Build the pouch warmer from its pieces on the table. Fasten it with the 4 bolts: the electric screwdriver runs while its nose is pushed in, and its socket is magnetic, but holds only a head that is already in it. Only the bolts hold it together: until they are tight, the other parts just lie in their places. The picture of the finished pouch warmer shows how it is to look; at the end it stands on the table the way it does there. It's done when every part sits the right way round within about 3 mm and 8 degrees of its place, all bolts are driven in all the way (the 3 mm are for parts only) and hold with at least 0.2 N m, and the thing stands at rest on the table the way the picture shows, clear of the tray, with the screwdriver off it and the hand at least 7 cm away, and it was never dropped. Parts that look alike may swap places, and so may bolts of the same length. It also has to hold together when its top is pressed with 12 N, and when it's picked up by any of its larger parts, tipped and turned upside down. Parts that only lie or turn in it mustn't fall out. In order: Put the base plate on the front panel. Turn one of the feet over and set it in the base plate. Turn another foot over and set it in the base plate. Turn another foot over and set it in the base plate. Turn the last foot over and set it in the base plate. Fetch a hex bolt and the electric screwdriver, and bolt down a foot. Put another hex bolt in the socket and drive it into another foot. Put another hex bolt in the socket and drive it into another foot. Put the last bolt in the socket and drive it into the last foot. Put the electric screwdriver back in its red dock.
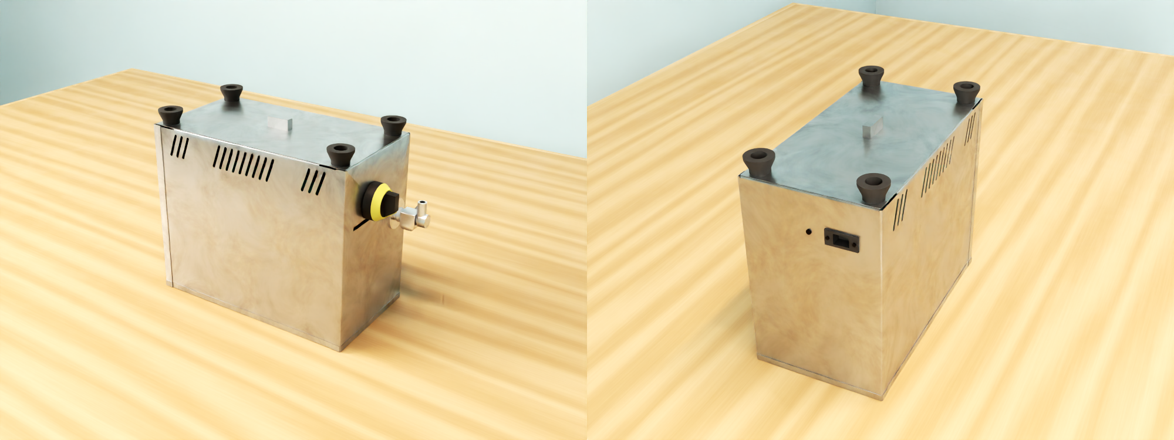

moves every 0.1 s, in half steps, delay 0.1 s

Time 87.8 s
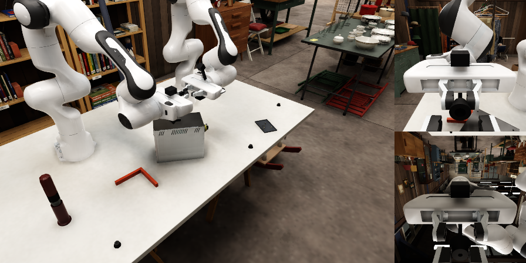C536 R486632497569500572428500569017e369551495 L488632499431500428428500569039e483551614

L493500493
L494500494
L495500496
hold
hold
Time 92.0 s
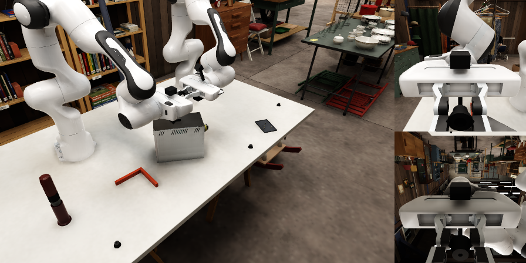C536 R486632497569500572428500569032e369551495 L486633497431500428428500569024e483551613

L501498502
R494500494 L504500507
R487500485 L509502510502502496500
R477504470498500501500 L516506516509506489500
R469510458495500503500 L518510519517512482500
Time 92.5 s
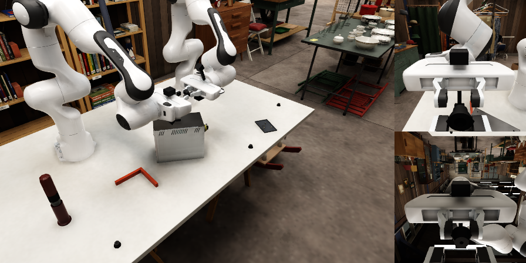C536 R484632494569500572428500569032e369551495 L488633499430502429429500570024e483551614

R466520443491500508500 L522518521526520470500
R466532431486500515500 L525526522534526460500
R463546421480500521500 L526530521538530453500
R463554416477498523500 L523532520537532448500
R465560413474498525500 L523532520534532443500
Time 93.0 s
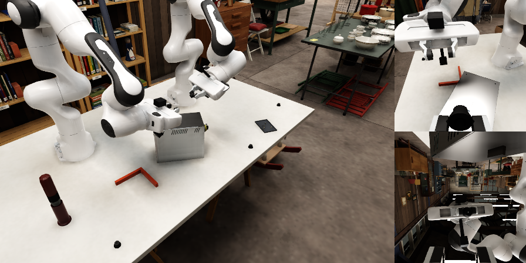C536 R474640478568517571428500569032e367551493 L494639505424542451445500584024e482550616

R466560410474500525500 L525532519530532441500
R463558409474500525500 L525532519526532439500
R461560410472500526500 L524532518523532438500
R461558410472500526500 L524532518520532436500
R462556412472500526500 L523532516517532436500
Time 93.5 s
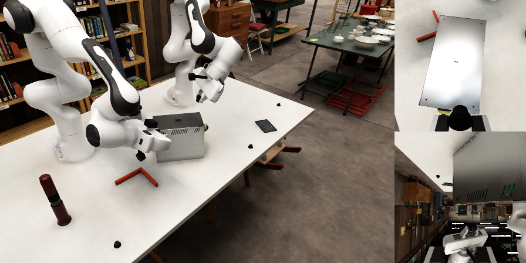C536 R464656454560547564427500569032e369552485 L501647510450585485471500596024e481551615

R465558413474502525500 L524536518512530439500
R467562411474502525500 L524540518508528444500
R464562411472500526500 L524546518505522453500
R464558411472500526500 L523548516503516464500
R467558411472500526500 L516544513501510480500
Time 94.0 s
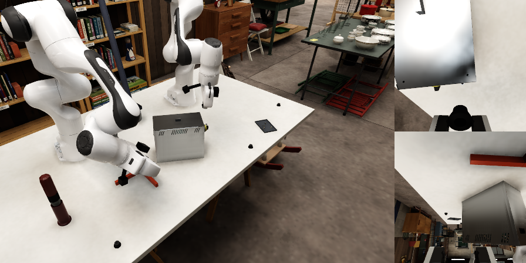C536 R455671431547573550427499569032e372555475 L508658515494600500495500600024e479550615

R470562412472502526500 L508534509
R468560413471500525500 L503520505
R463558414472500523500
R464556411472500523500e517528457
R465556413472500526500
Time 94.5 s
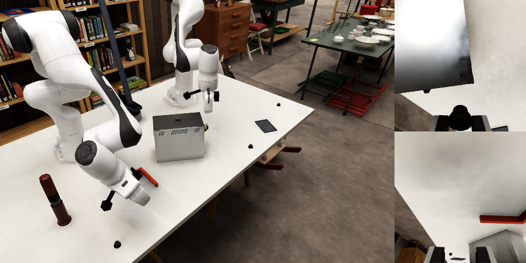C536 R445686408528591530427499569032e377561464 L510664516500600500498500600024e480551613

R465556413472502526500 L500500500
R465556415471500525500
R464556418474500522500
R470550426476500521500
R476538444480500516500
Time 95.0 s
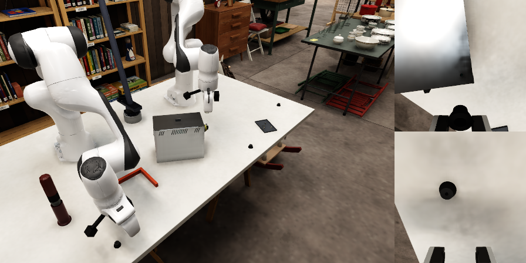C536 R435700386507599509428499569032e384570454 L510664516500600500498500600024e480551613

R486526461486500512500
R494512477
R500506493497500502500
hold
R501500502
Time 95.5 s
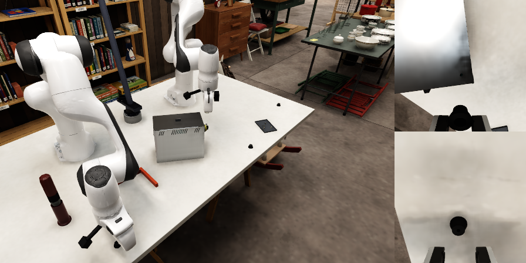C536 R433705378500600501428499569032e389575451 L510664516500600500498500600024e480551613

hold
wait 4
R499502498
R498506497
R497510495
R497514495
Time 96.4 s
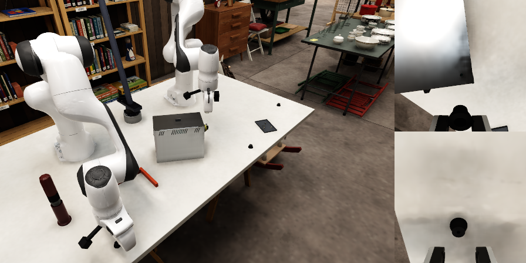C536 R432706378500600500428500569032e389576451 L510664516499600500498500600024e480551613

R497518495
R497520495
R498518497
R499516498
R500514500
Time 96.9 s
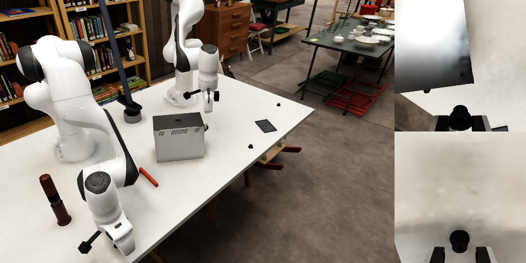C536 R431710377500600500428500569032e390578448 L510664516500600500498500600024e480551613

R502508499
R502504499
hold
hold
R500500500500500500497
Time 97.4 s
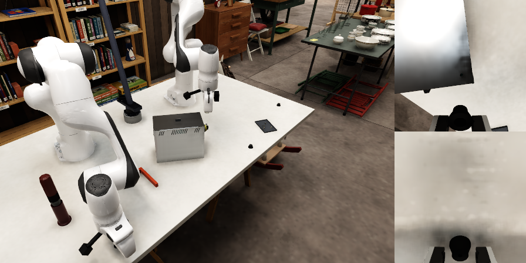C536 R432712377500600500428500569032e391580447 L510664516499600500498500600024e480551613

hold
hold
R500500500500500500497
R500500500500500500497
R500500500500500500497
R500500500500500500497
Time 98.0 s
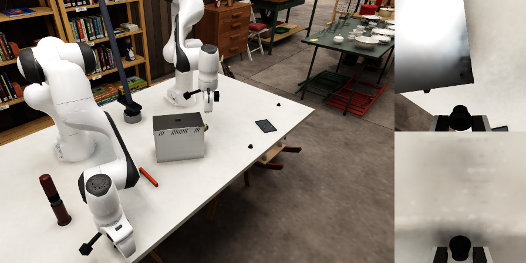C536 R432712377500600500428500569026e391580447 L510664516499600500498500600024e480551613

R500500500500500500497
R500500500500500500497
R500500500500500500497
R500500500500500500497
R500500500500500500497
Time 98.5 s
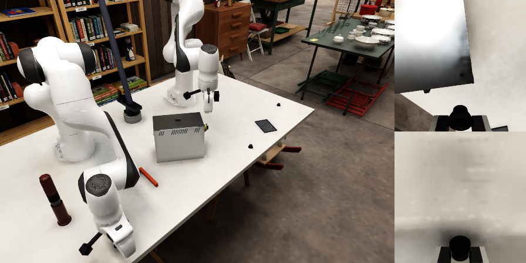C536 R432712377500600500428500569019e391580447 L510664516499600500498500600024e480551613

R500500500500500500497
hold
hold
R500500500500500500497
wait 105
L497500499
L490502500
L481502501
L471502500
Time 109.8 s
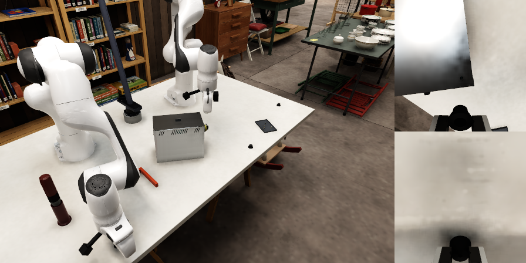C536 R432712377500600500428500569017e391580447 L508664516499600500497500600024e480551613

L468502500
L468504500
L474504501
L478504500
L486504500
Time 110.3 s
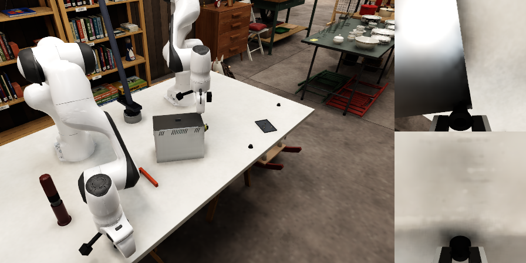C536 R432712377500600500428500569017e391580447 L501665516500600500497500600024e478551614

L493504500
L498504501
L501504502
hold
L500502500
